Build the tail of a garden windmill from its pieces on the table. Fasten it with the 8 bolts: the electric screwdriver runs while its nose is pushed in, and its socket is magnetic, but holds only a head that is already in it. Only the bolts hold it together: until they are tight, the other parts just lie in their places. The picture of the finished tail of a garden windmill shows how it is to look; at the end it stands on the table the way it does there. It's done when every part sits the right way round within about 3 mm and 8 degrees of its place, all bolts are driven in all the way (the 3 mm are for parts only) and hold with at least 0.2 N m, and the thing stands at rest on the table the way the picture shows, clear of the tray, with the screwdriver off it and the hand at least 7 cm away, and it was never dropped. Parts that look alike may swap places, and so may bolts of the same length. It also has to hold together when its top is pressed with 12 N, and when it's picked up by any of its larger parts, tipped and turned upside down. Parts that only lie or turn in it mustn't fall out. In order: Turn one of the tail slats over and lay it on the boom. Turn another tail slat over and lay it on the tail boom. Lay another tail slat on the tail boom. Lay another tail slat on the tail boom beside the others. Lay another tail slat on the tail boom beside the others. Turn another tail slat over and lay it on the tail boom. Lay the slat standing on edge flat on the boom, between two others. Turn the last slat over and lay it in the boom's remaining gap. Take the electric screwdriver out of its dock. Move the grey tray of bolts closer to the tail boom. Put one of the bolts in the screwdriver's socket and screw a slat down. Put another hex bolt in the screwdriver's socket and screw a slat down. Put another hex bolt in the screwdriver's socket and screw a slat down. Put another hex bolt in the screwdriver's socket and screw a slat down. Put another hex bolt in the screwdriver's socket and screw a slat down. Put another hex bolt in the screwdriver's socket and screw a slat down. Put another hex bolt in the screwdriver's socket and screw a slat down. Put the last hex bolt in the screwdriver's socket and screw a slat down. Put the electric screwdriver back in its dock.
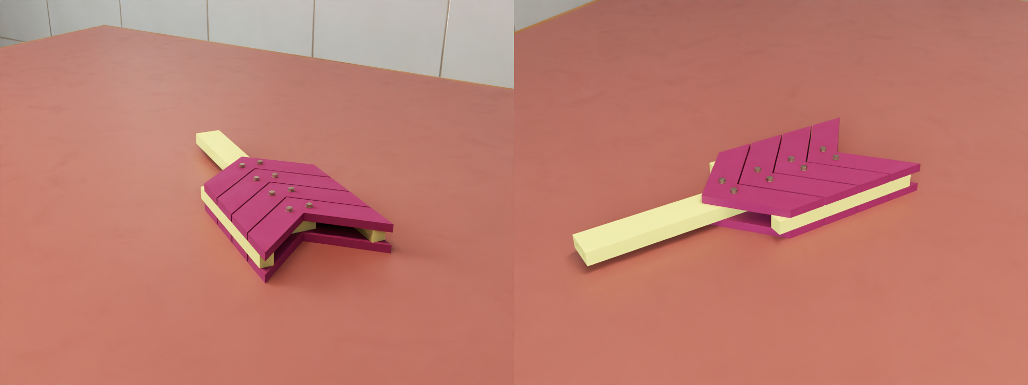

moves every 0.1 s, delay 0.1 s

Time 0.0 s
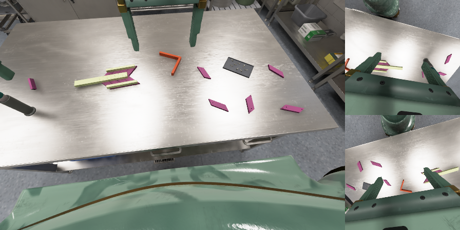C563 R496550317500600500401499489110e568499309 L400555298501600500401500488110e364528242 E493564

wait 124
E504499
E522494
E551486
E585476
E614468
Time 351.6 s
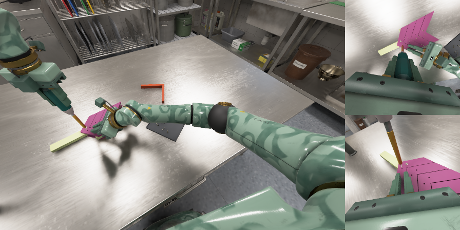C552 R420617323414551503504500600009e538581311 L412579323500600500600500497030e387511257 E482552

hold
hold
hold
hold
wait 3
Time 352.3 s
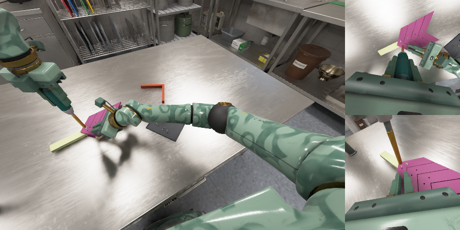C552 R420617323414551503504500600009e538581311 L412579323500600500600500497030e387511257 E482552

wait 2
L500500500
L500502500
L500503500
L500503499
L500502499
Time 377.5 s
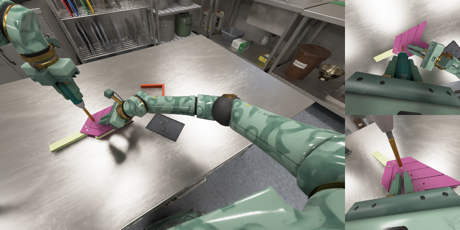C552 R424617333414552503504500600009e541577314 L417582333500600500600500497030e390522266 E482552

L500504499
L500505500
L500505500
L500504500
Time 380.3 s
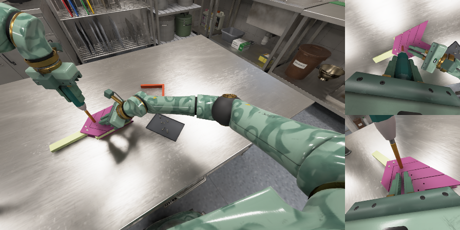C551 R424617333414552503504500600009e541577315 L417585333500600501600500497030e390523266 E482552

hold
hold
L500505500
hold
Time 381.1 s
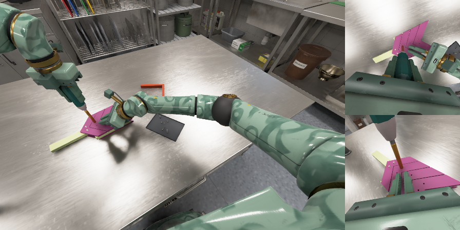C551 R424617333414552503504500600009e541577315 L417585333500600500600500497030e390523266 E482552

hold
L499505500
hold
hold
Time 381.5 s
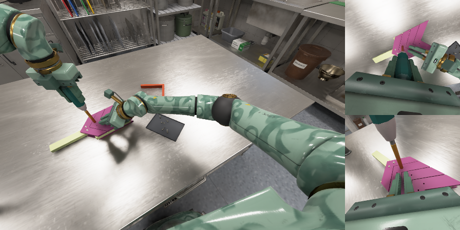C551 R424617333414552503504500600009e541577315 L417585333500600501600500497030e390523266 E482552

hold
hold
L500505500
hold
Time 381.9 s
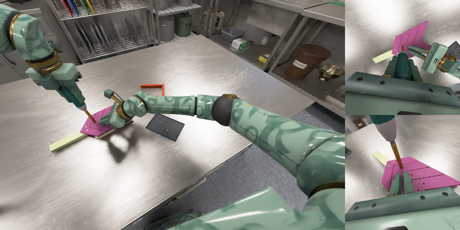C551 R424617333414552503504500600009e541577315 L417585333500600501600500497030e390523266 E482552

hold
hold
hold
hold
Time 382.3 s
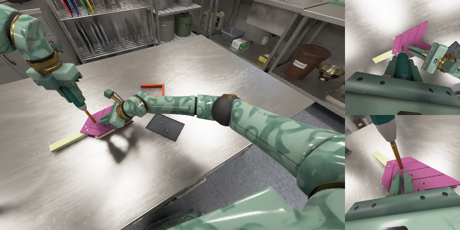C551 R424617333414552503504500600009e541577315 L417586333500600500600500497030e390523266 E482552

L500505499
hold
hold
hold
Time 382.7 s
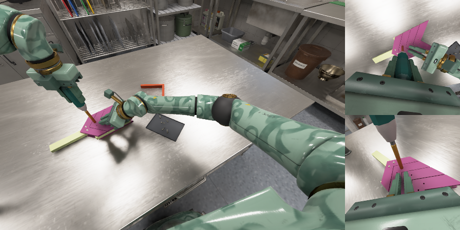C551 R424617333414552503504500600009e541577315 L417586333500600501600500497030e390524266 E482552

hold
hold
hold
Le499508501
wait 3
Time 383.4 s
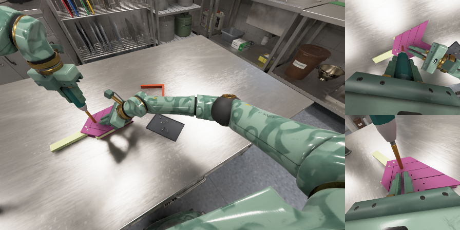C551 R424618334414552503504499600009e541577315 L417586333500600501600500497030e390525266 E482552

hold
hold
hold
hold
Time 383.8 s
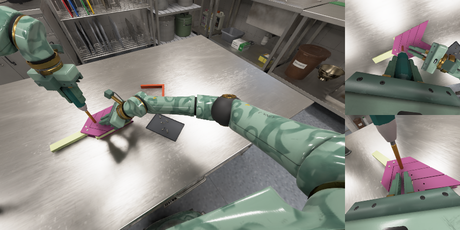C551 R424617333414552503504500600009e541577315 L417586333500600501600500497030e390525266 E482552

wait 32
L500504500
L500502500
L500499500
L500496499
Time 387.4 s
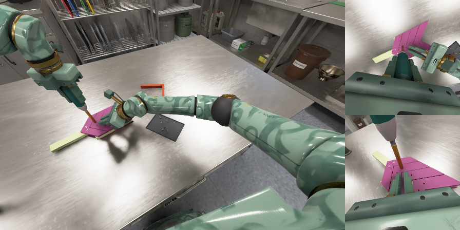C551 R424617333414552503504500600009e541577314 L417586333500600500600500497030e390525266 E482552

L500492499
R502503500 L500486499
R505501499 L500481499499500499500
R508496498 L500482499500500497500
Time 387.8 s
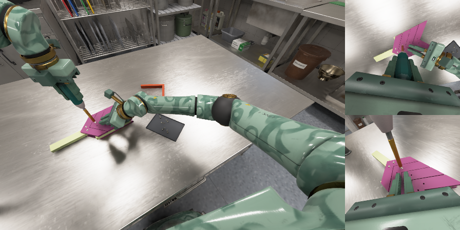C552 R425617333415552503504500600009e541577314 L417581333501600500600499497030e390523266 E482552

R513489498 L499484498500500492500
R520483499500500499500 L497486496500500488500
R529481497501498497500 L496491494499500485500
R537483497504496494500 L496496494499500482500
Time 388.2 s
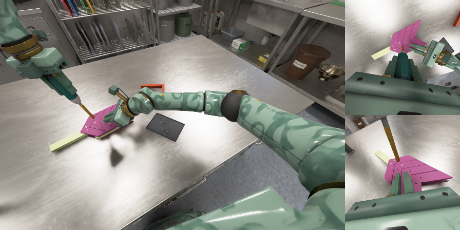C552 R432612333415553503504499600009e548575317 L416575332515599500599485497030e388522263 E482552

R542488498507494488500 L496498495500500481500
R545494499509490482500 L496497495500500482500
R548498499513485475500 L496496494499500484500
R549502499514481470500 L497496494499500486500
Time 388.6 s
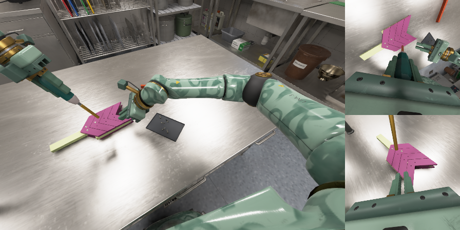C552 R451608332428570502491488599009e561564322 L414574329541591498591459497030e383528259 E482552

R549505500513478469500 L498497496500500490500
R548506500512475469500 L498499497500500495500
R548508500510473469500 L500498499500500498500
R546510500507473472500
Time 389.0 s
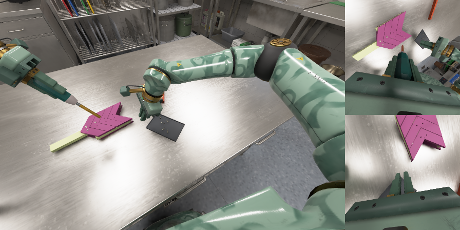C552 R472610332466594500451482585009e562545326 L413573328552585498585447498030e381531257 E482552

R541513500504476477500 L501499499
R535515500502481482500
R527515500501487488500
R520514499500493494500
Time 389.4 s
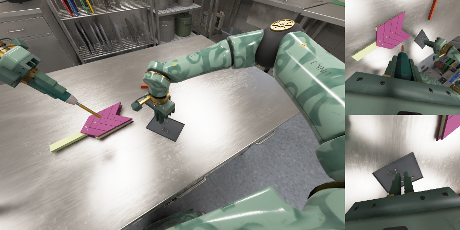C552 R488617332496600500423497564009e558536326 L413573328553585498585447498030e381531257 E482552

R513510499
R507506499
R503502499500500499500
hold
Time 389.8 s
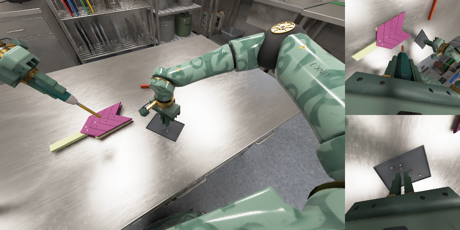C552 R493621332499600499420500561009e560537326 L413573328553585498585447498030e381531257 E482552

hold
hold
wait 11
R499500498
R498501496
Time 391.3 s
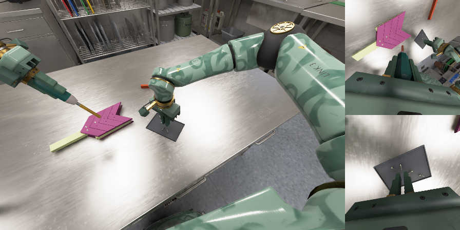C552 R493621332500600499420500561009e560537326 L413573328553585498585447498030e381531257 E482552

R496503493501501500500
R493505490500502500500
R492506489500502500500
R493506492
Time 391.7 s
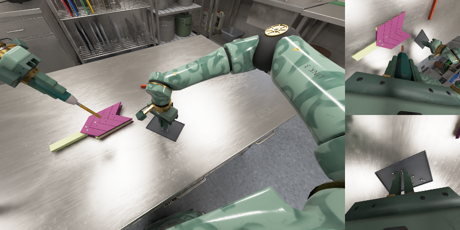C552 R491623329500600499422500562009e557538326 L413573328553585498585447498030e381531257 E482552

R495507493500501501500
R498506496
R500505498
hold
